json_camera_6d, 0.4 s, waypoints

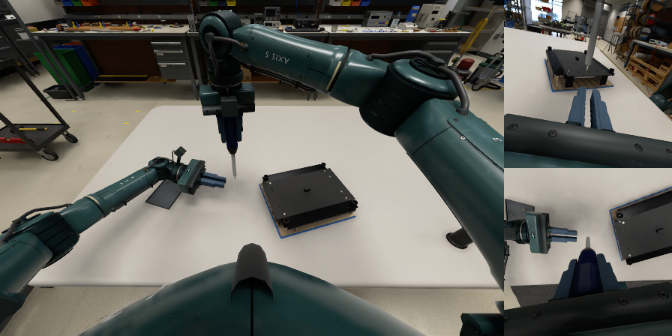R -52 -80 453, 0 71 70, 99 -11 12, 29. L -99 46 578, 98 21 -4, -18 72 -67, 9. Base. Head 0 45. Camera 1289, 0 -71 -71
{"right": {"position": [-0.052, -0.080, 0.453], "rotation": [-0.169, -0.690, 0.703, 0.986, -0.115, 0.124], "gripper": 0.029}, "left": {"position": [-0.099, 0.046, 0.578], "rotation": [0.111, -0.664, -0.739, -0.179, 0.718, -0.672], "gripper": 0.009}, "base": [0.000, 0.000, 0.000], "head": [0.000, 0.786]}

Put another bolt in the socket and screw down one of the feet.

{"right": {"position": [0.014, -0.089, 0.479], "rotation": [-0.170, -0.690, 0.704, 0.985, -0.115, 0.125], "gripper": 0.000}, "left": {"position": [-0.160, 0.030, 0.593], "rotation": [0.392, -0.296, -0.871, -0.327, 0.840, -0.432], "gripper": 0.010}, "base": [0.000, 0.000, 0.000], "head": [0.002, 0.786]}
